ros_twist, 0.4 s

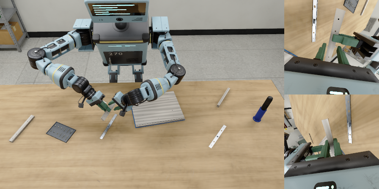R 546 -87 889, 30 64 -71, -30 -64 -71, 14. L 527 -54 901, -31 -63 -71, -30 -64 71, 36. Base. Camera 1350 79 1871, -68 3 -73, 4 100 0

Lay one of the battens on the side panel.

right_twist: {linear: {x: 0.000, y: 0.000, z: 0.000}, angular: {x: 0.00, y: 0.00, z: 0.00}}
right_gripper: {position: 0.000}
left_twist: {linear: {x: -0.007, y: -0.023, z: -0.026}, angular: {x: 0.00, y: 0.00, z: 0.00}}
left_gripper: {position: 0.036}
cmd_vel: {linear: {x: 0.000, y: 0.000}, angular: {z: 0.000}}
